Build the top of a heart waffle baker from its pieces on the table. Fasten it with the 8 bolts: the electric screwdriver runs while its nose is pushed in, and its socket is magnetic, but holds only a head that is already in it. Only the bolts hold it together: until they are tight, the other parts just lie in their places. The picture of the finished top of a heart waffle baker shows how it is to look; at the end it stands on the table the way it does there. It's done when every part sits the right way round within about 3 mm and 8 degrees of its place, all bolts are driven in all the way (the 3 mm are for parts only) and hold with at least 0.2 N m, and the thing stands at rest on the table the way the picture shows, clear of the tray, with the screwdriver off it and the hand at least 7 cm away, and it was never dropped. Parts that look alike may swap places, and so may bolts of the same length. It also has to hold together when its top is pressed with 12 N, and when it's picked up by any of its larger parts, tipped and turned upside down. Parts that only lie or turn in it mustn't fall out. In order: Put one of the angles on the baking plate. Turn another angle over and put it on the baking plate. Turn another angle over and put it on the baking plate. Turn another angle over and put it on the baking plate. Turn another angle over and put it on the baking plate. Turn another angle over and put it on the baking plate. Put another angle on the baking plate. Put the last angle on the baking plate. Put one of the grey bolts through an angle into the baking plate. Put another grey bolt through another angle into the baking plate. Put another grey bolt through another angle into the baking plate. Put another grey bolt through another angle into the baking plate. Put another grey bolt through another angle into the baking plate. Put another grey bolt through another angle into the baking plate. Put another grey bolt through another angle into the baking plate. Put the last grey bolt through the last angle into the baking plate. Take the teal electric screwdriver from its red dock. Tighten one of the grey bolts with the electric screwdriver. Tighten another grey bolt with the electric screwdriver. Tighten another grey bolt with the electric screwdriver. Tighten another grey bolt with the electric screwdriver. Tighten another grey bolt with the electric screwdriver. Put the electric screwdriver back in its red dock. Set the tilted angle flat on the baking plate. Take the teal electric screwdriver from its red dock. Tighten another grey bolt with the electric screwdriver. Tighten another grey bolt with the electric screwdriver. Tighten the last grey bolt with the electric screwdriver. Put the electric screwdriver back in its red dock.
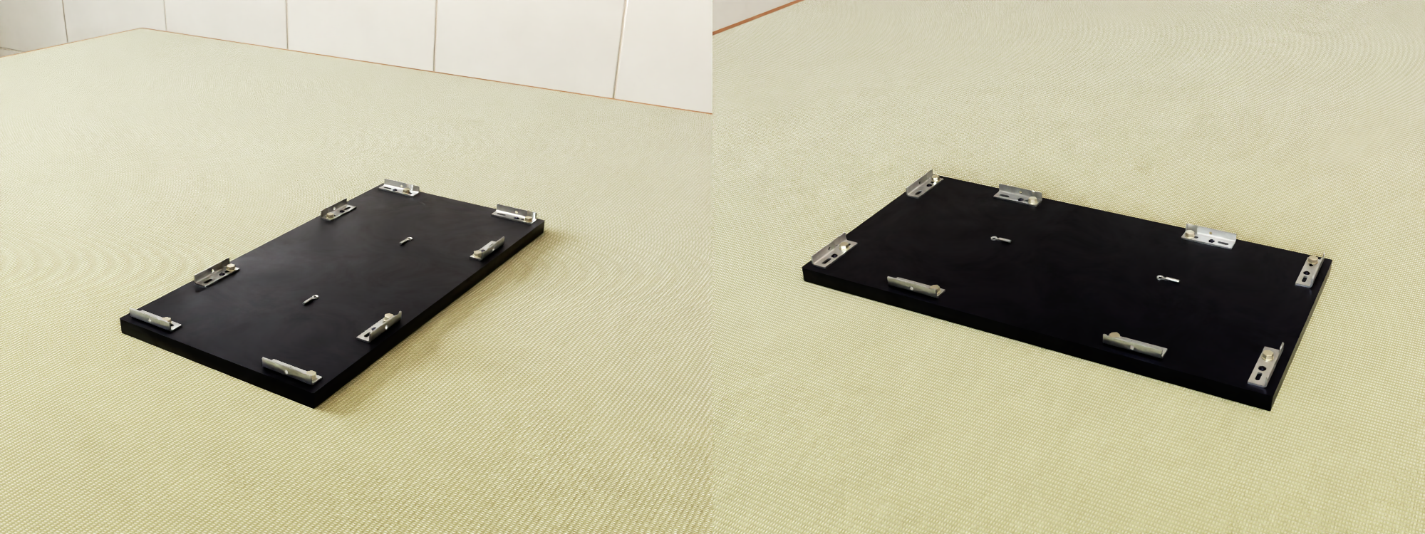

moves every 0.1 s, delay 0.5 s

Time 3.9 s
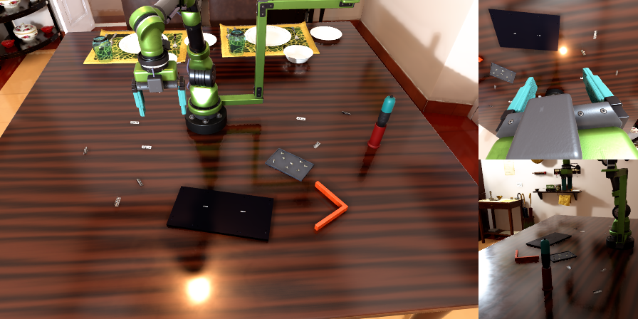C544 R450629431499600500400499492094e462584507

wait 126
R499501500500501500500
R498503500500502500500
R493510499500506500500
R487519498500512500500
R481528497500519500500
R476535496500524500500
R473539495500526500500
R472540495500526500500
R472541495500526500500
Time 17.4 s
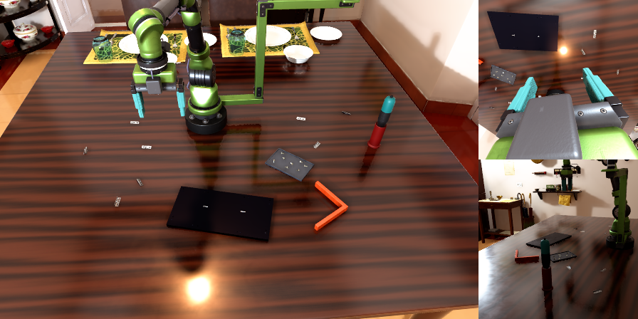C544 R448631431499600500400499496094e462584507

R471542495500527500500
R471542495500527501500
R471541495499527501500
R471540496499527500500
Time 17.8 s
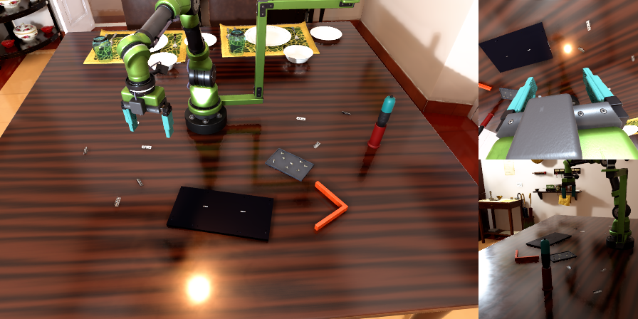C544 R438646429500600500405499530094e460585504

R471541496500527500500
R472541496500526500500
R472540497499526500500
R473538497499526501500
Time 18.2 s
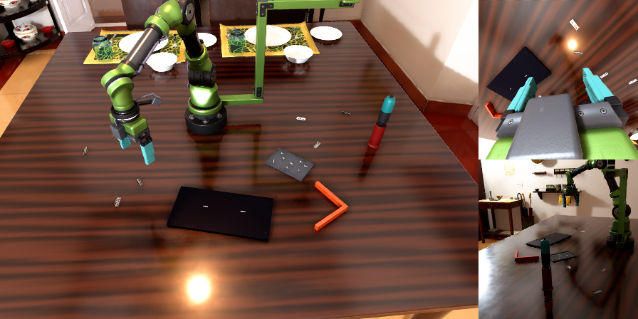C544 R425665427499600501425499566094e456589496

R475536497500524501500
R480534497500519500500
R486530499500513500500
R493522500500507500500
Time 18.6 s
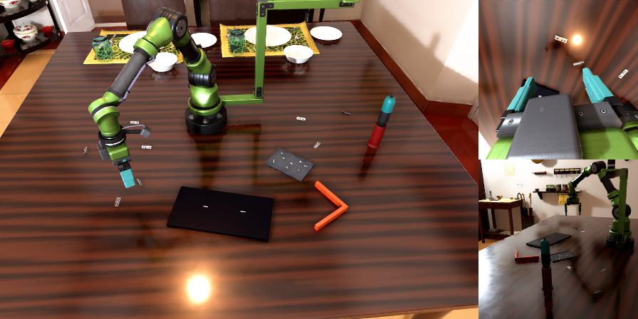C544 R413683425500600501458499591094e450596486

R497513499499503501500
R499506499
hold
hold
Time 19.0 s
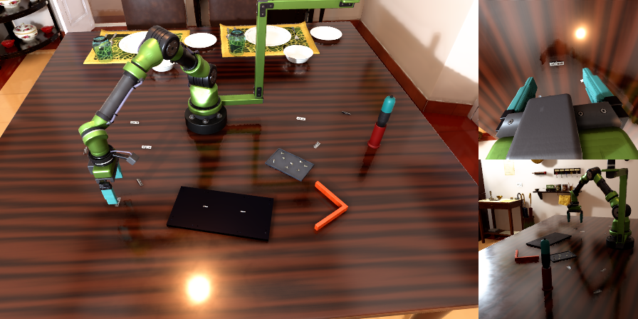C544 R402700424500600501493499600094e445605477

hold
hold
hold
hold
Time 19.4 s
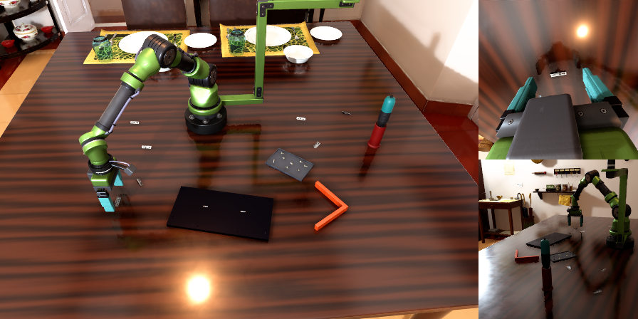C544 R400707424499600500500500600094e443608474

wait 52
R500501500500500500460
R501503500500500500460
R502505499500500499460
R501505499500500500460
R500504500500501500473
R501505500
R501505500
R501505500
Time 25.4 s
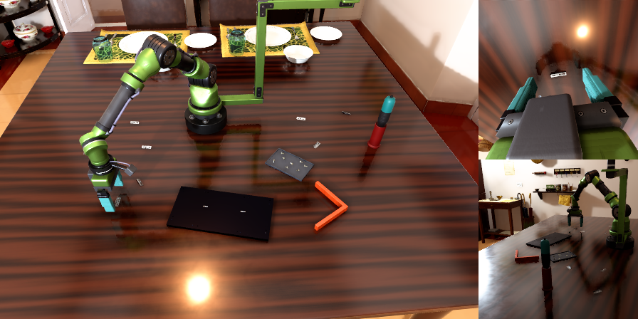C544 R400707424499600500500500600094e443608474

R500505500
R500505500
R500504500
R500503500
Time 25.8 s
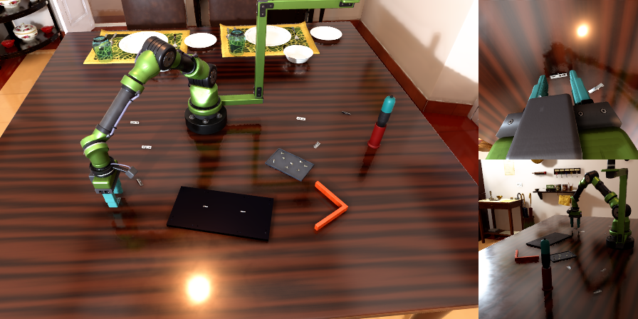C544 R400710424500600500500500600046e443610473

R500502500
R500502500
hold
R500502500
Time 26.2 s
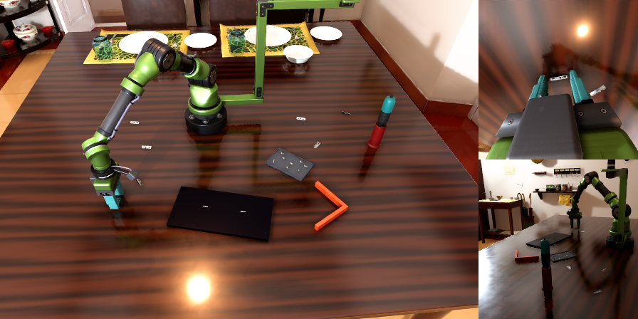C544 R400712424500600500500500600046e442611472

R500502500
R500503500
R500504500
R500500500
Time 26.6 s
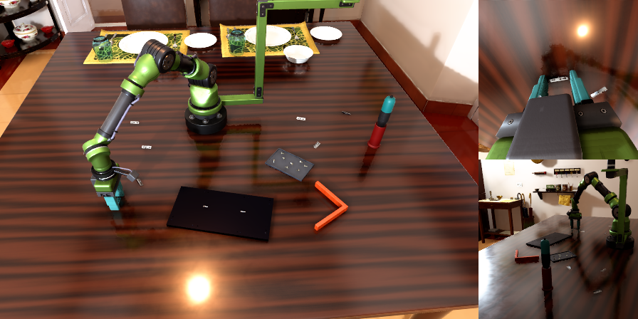C544 R400713424500600500500500600046e442611472

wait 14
R500500500500500500476
hold
hold
hold
hold
hold
hold
hold
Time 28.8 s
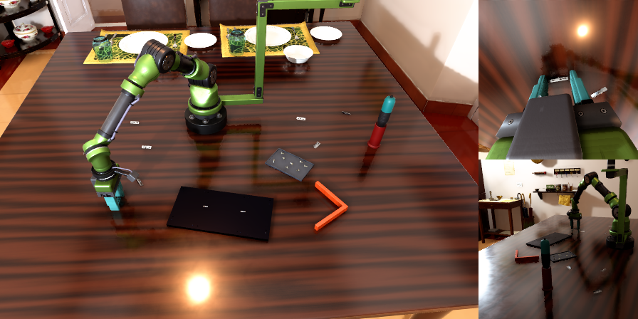C544 R400713424500600500500500600046e442611472

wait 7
R500498500
R500495500
R502488500
R506481501
R515479503500501500500
R525481504500503500500
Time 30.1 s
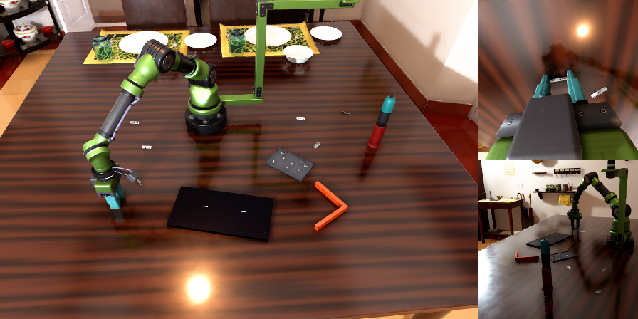C544 R400713424500600500500500600035e442611472

R536489506501504500500
R544497507501504500500
R547500507500504500500
R548499507500504500500
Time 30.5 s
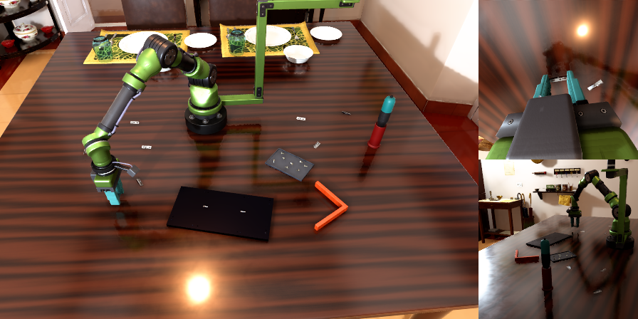C544 R402707424500600500501500600035e444608474

R548499508500504500500
R547499509500504499500
R543501508500504499500
R538504507501504500500
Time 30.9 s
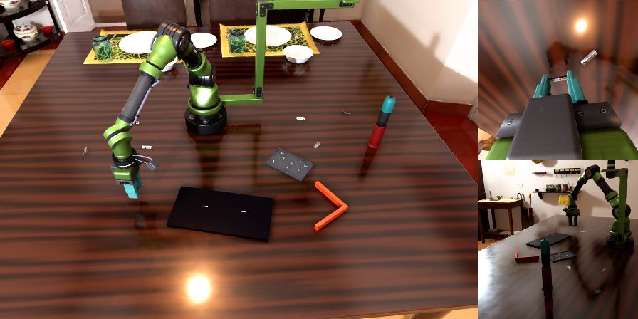C544 R417703426499600500506500600035e454601479

R528509505501503500500
R517513502
R508512501500501499500
R503508501
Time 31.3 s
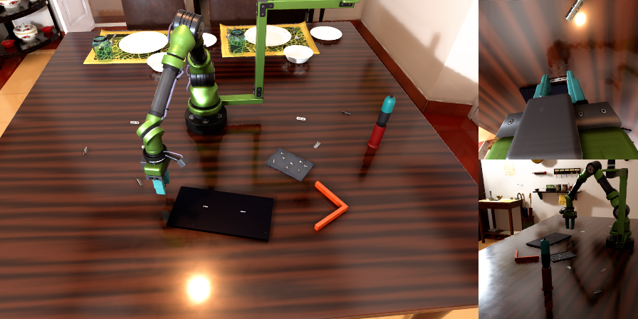C544 R440702430500600500513501599035e464595484

hold
hold
hold
hold
